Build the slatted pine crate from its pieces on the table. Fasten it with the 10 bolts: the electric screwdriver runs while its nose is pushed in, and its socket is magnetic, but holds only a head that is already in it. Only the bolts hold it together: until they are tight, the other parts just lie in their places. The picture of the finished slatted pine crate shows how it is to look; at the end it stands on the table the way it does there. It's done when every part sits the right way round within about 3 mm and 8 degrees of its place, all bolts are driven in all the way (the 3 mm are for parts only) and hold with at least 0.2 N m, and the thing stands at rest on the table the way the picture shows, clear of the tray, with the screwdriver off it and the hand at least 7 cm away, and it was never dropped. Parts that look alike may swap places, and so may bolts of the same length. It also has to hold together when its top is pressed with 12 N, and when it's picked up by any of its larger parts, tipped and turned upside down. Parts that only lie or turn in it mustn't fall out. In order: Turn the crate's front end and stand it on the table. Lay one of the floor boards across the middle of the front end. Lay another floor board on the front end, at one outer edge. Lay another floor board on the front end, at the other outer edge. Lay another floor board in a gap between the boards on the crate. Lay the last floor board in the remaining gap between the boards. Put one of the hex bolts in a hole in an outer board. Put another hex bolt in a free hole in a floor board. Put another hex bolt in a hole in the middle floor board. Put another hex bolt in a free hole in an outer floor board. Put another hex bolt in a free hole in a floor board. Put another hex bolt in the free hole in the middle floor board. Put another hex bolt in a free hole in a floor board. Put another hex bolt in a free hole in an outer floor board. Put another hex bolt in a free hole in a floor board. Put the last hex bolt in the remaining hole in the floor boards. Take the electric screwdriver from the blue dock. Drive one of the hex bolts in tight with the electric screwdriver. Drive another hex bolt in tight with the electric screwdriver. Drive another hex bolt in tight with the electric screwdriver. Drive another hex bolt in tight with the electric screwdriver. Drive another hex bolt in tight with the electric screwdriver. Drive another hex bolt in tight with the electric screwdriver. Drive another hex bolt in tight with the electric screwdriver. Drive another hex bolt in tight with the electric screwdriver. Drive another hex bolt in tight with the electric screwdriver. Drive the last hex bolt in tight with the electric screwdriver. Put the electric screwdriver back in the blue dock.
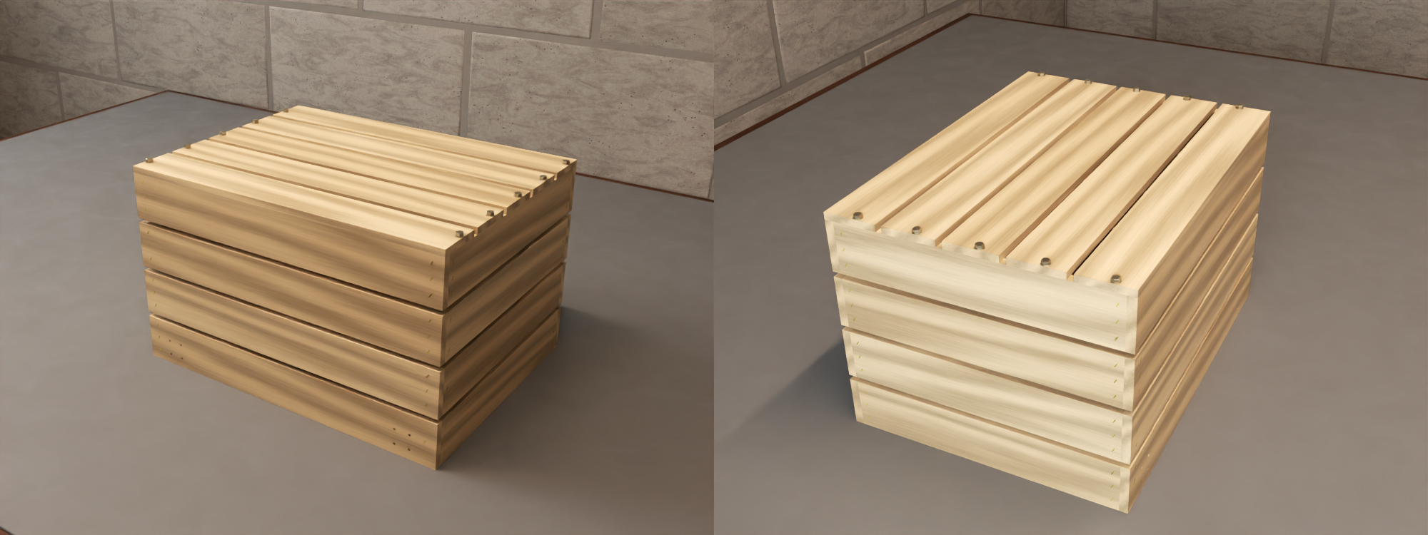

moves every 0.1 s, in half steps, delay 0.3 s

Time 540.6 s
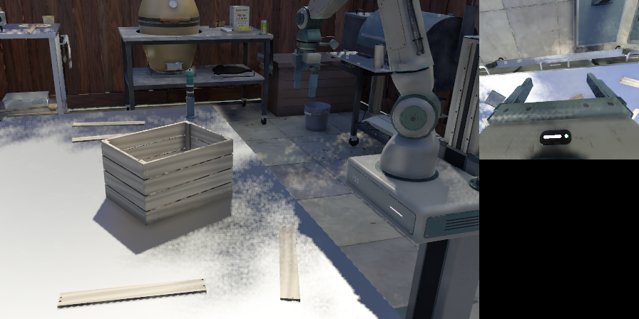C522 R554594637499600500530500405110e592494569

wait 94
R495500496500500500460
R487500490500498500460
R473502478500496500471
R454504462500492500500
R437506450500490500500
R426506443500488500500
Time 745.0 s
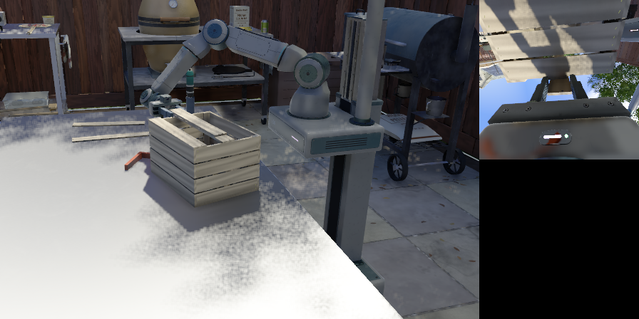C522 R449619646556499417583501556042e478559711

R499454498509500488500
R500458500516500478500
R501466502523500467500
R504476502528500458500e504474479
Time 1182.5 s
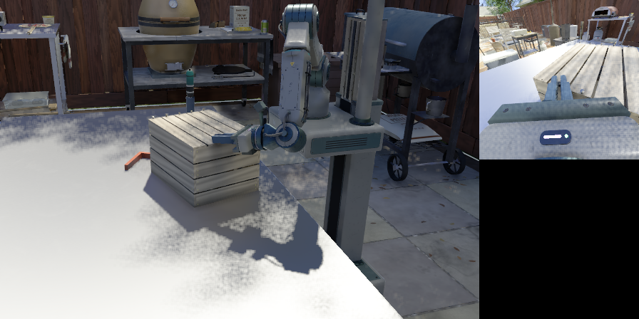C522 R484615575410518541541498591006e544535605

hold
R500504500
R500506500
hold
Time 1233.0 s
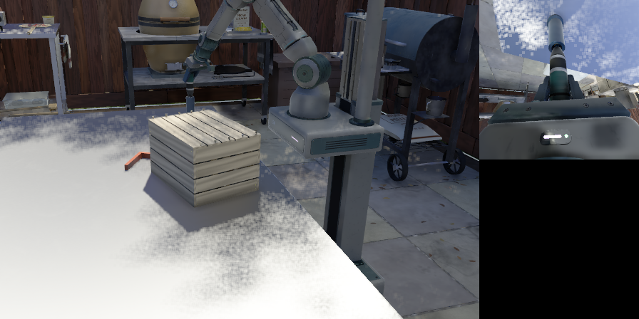C522 R439622792457582537434500425034e511516719

R501412494
R503432478500492500500
R507454460500484500500
R512470433500472500500
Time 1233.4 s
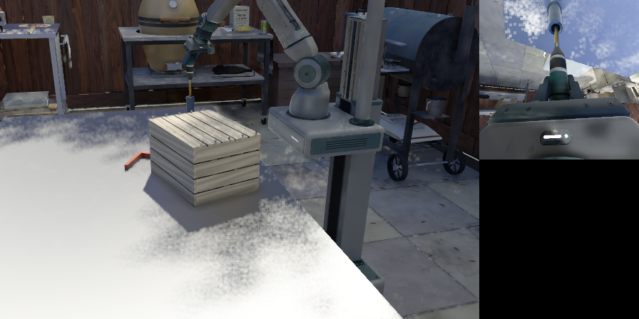C522 R439600792456582537434500424034e514510710

R515480411500464500500
R518482398500460500500
R520482394500458500500
R520482391500458500500
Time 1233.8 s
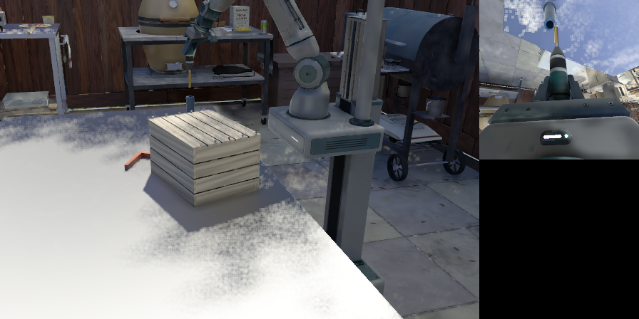C522 R440589783452582532444500417034e522504705

R520482391500456500500
R520486391500456500500
R519488393499458498500
R522486393497458500500
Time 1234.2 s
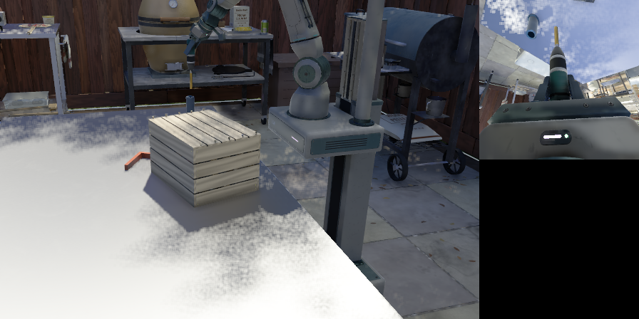C522 R443586764446582519467500405034e536497700

R523482392498458501500
R524482393500458500500
R523480392500456500500
R524482393500456500500
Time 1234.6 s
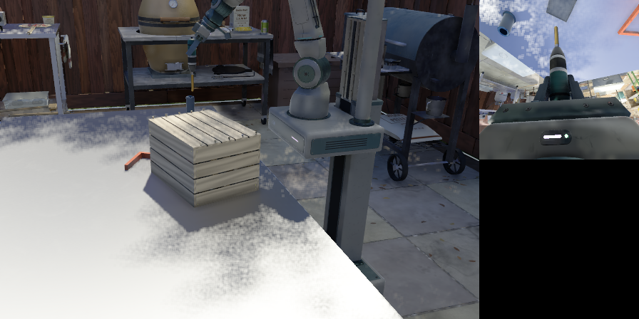C522 R447583738442582499502500400034e546493695

R526482395499458498500
R527482397499458498500
R527480397500458500500
R527480397500458500500
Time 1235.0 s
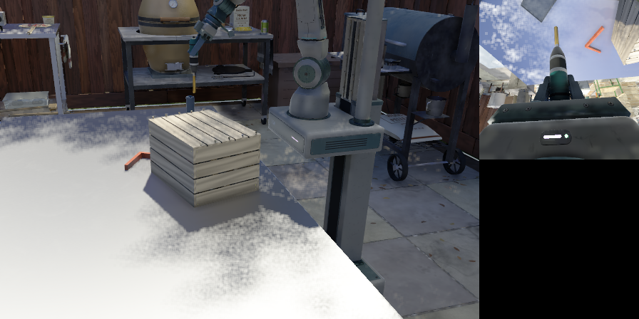C522 R452579714445581481534501406034e554491689

R527482394500458500500
R524484396497458500500
R524484399497458500500
R525484401500458500500
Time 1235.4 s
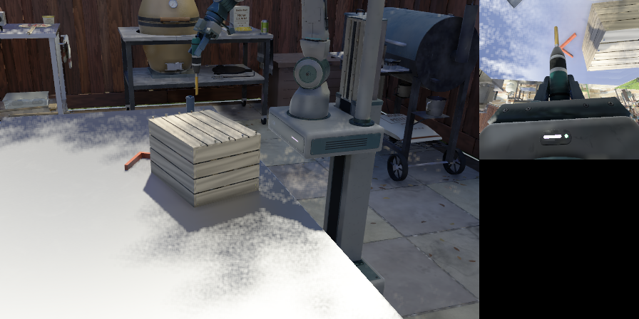C522 R457575692454582465561501421034e560491685

R526484402500460500500
R523484417500464500500
R519488435500472500500
R513496457500480500500
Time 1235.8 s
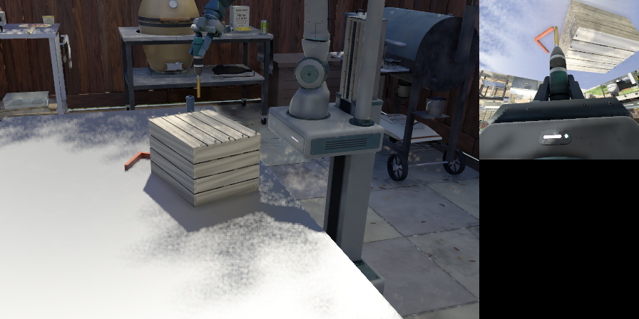C522 R462572669467582453582500443034e562491683

R508502471498488501500
R505506486
R504508495500498500500
R502506499
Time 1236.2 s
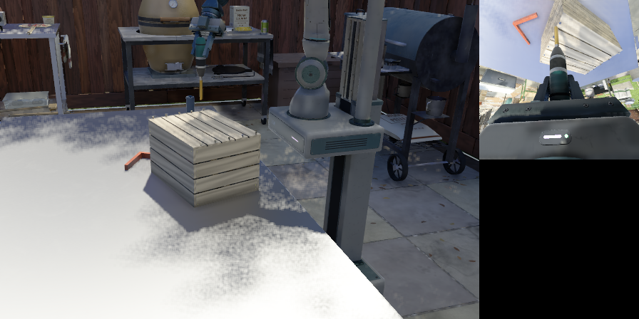C522 R466570654478582447593501463034e561491683

R500504500
hold
hold
hold
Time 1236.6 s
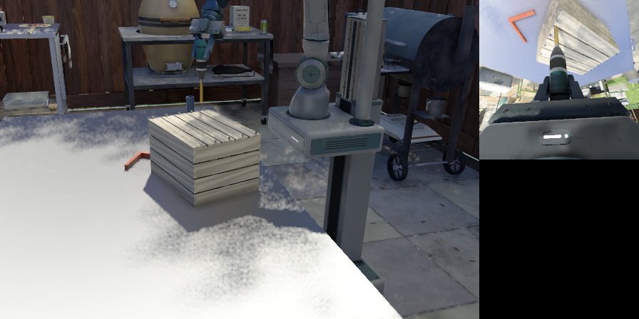C522 R467572652479582446594501465034e560491683

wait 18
R504502502
R510506503
R512508503497500500500
R510510503
